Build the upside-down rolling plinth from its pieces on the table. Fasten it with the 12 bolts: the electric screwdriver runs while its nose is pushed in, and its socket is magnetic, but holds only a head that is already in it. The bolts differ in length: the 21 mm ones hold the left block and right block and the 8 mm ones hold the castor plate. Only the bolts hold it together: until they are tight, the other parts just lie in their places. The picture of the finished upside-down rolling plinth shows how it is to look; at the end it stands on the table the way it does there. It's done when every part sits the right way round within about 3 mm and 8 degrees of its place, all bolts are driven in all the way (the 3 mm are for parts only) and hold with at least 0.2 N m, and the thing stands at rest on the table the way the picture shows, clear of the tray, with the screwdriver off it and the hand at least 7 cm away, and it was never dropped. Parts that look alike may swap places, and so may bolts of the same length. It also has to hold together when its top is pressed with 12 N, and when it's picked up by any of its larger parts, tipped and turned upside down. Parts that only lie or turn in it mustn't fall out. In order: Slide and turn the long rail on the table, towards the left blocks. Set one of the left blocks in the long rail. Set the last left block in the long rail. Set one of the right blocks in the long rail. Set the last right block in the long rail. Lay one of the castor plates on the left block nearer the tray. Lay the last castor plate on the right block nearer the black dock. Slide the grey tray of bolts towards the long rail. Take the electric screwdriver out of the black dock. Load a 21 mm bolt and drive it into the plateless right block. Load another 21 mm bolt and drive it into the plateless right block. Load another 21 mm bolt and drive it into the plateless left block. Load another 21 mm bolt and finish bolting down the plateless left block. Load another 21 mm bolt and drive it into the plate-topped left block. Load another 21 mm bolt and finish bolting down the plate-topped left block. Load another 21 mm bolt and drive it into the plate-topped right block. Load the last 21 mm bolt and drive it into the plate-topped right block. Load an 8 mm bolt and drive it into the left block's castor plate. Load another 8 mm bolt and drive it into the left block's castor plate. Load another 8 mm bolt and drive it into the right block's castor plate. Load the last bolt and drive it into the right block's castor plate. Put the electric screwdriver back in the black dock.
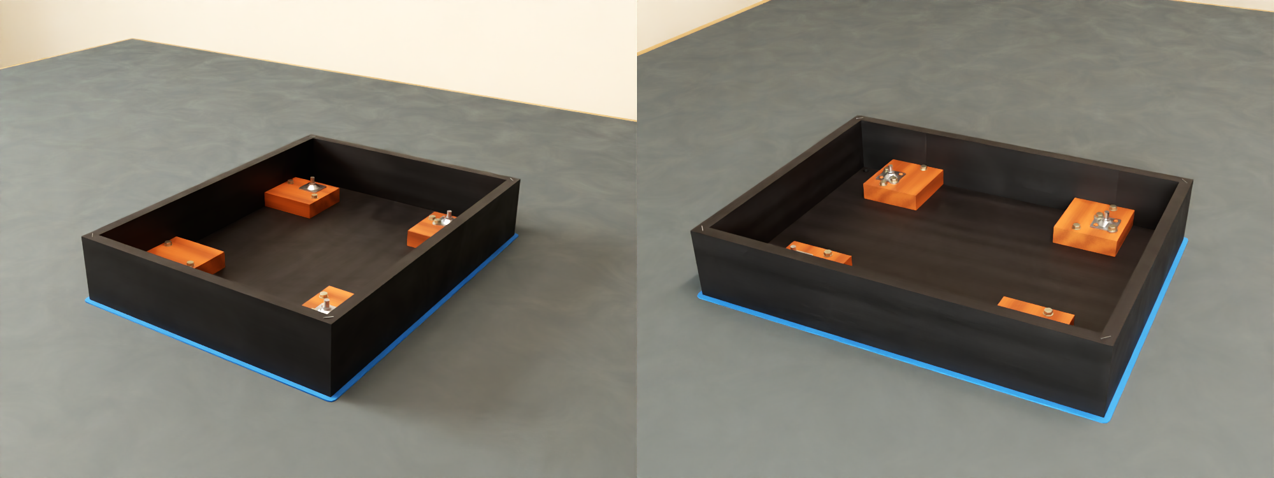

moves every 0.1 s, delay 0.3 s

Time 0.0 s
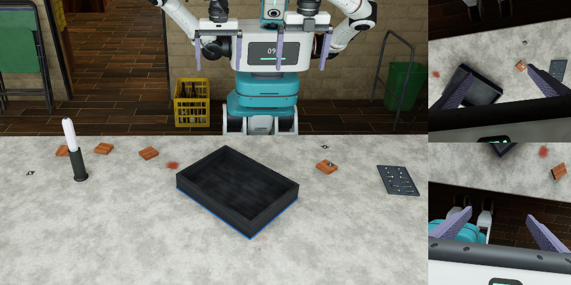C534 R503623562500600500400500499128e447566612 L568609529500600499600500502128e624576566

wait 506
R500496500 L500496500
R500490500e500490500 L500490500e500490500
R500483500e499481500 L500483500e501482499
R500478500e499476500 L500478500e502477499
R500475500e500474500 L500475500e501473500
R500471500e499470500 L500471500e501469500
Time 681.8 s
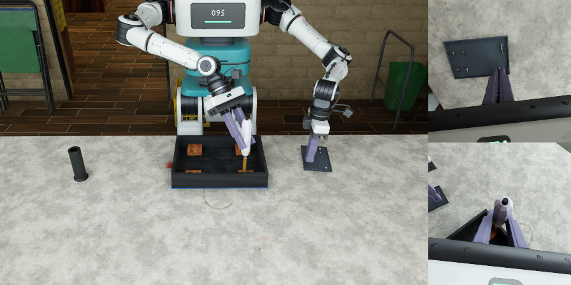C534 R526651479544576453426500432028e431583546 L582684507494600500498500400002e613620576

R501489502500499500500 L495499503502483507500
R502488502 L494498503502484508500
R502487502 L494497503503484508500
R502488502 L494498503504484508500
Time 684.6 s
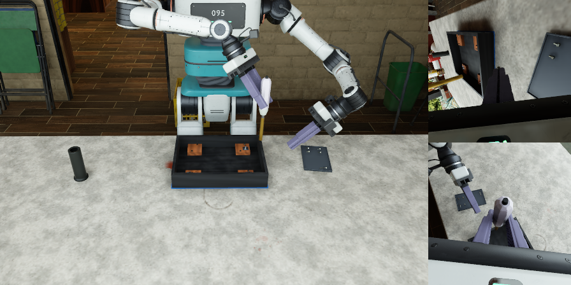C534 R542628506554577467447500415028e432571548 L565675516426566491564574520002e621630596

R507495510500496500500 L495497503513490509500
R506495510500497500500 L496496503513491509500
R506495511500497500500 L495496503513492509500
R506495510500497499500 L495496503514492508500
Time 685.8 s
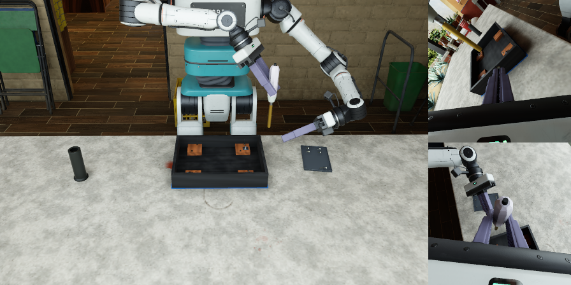C534 R549624518558577474459501409028e435569548 L559670520409539489515557581002e619634601

R501500502 L496496503515496509500
R500501502 L495496503515496509500
R500502501 L496496503515496509500
R500502500 L496496503515497508500
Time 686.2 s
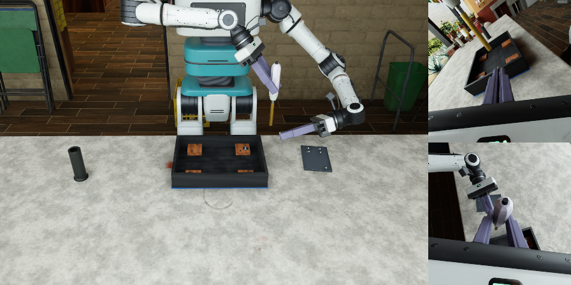C534 R551623521560577476461501408028e436569548 L557668521404527489499534594002e618636602

R500502500 L496496503515498508500
R500502501 L494497503512498507500
R500501501 L489499501508498505500e499502501
R500501501 L487499500505499503500
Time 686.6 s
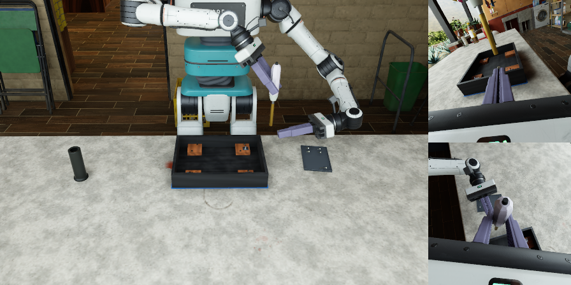C534 R551624521560577476461501408028e436569548 L555666522402518489491514599002e617637602

L488499499
R500501500 L491499499
L494500499
R500500500 L497500500
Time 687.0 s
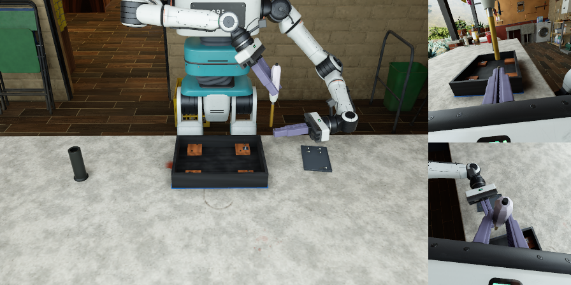C534 R551625521560577476461501408028e436569548 L551665522401511488488499599002e616638603

R500500500 L498499500
R499500501
hold
hold
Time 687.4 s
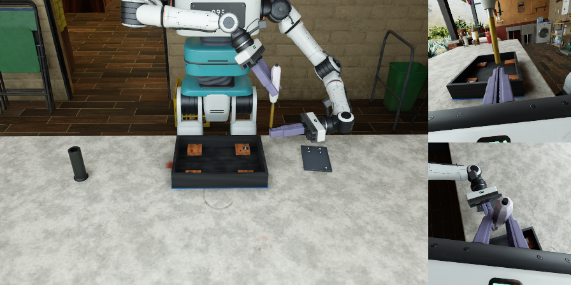C534 R551625521560577476461501408028e436570547 L548665522401511489488499599002e615639602

R500499500
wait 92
R500500500
R500501500499500500500
R500502500
R500502500
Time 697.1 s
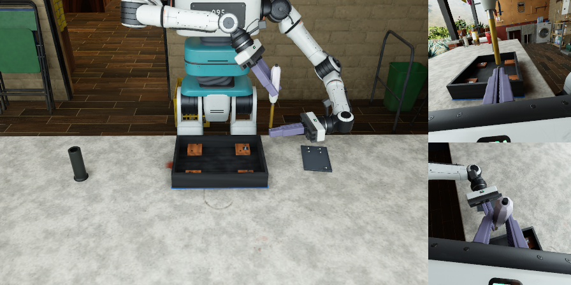C534 R551626521560577476461501408028e436570547 L548665522401511488488499599002e615639603

R500502500
R500502500
R500502500
R500502501
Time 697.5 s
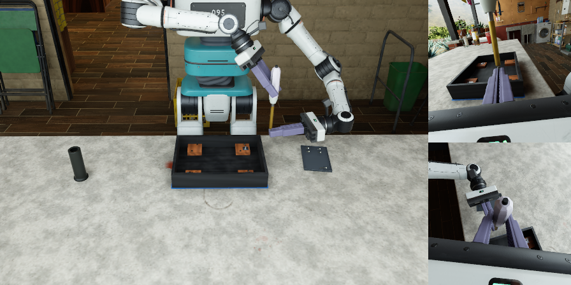C534 R551627521559576475461500408028e436570547 L548665522401511488488499599002e615639603

L500500500500499500500
R499500500500503500500 L500499500500496500500
R499500499500508500500 L500498500500493501500
R500500499500512500500 L500498500500489501500
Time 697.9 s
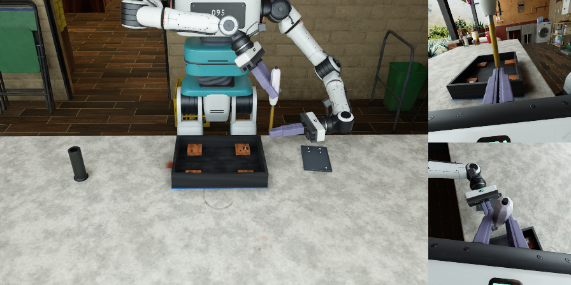C534 R551628521560576475461500408028e436571547 L548665522401511488488499599002e615639603

R500500499500514500500e512487503 L500499500500485501500
R499500499500516500500 L500499500500483501500
R499500499500518500500 L500499499499483501500
R499500499500518500500 L500499499499483500500
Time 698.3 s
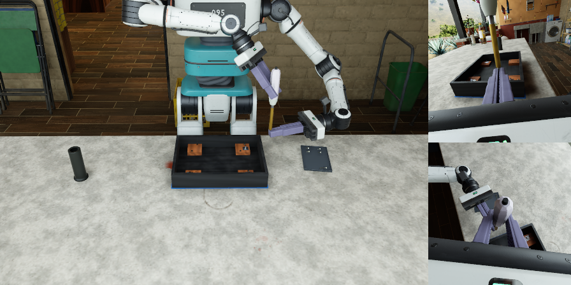C534 R551628520555577468449500414028e439567548 L548665522404512475474498597002e618639614

R499500500500516500500 L500499499500484500500
R499501500500513499500 L501499500500487501500
R499502500500510499500 L501500500500491501500
L500500500500496500500
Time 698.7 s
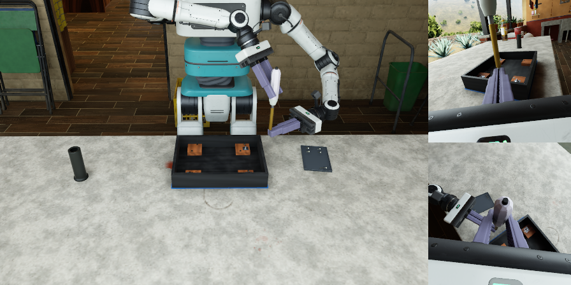C534 R551628520545577454428500430028e447563549 L548665522414512450450499586002e619639628

hold
hold
hold
L500500500
